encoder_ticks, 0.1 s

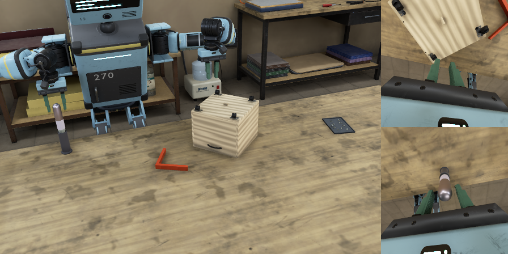R joints 124 65 -79 132 102 -100 67, 373 -271 976, 0 0 -100, 3 -100 0, 52. L joints 123 69 -69 108 100 -113 42, 444 391 1043, 0 -1 -100, 1 -100 1, 24. Torso joints 376. Base. Camera 1906 -111 1622, -85 23 -47, 28 96 -5
3458,2785,1148,3554,3209,911,2813,52,3450,2838,1261,3281,3182,766,2525,24,376,0,0,2048

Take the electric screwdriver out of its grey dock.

3411,2791,1127,3570,3150,946,2815,52,3450,2838,1261,3281,3182,766,2525,24,376,0,0,2048
